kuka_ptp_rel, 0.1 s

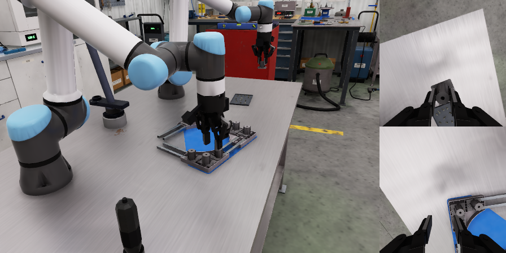R joints 8 9 114 124 88 124, 536 -213 888, 1 3 -100, -90 44 1, 41. L joints -45 6 112 118 91 27, 500 676 924, 0 2 -100, 95 -30 0, 25. Camera 791 -895 1283, -39 81 -43, 91 41 -4

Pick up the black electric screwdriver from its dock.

R: PTP_REL {A1 -1.92, A2 0.29, A3 -2.23, A4 -2.15, A5 -0.13, A6 -6.91}
R: GRIP(44.5)
L: PTP_REL {A1 1.76, A2 -1.49, A3 0.23, A4 -1.21, A5 -0.06, A6 -1.62}
L: GRIP(14.1)
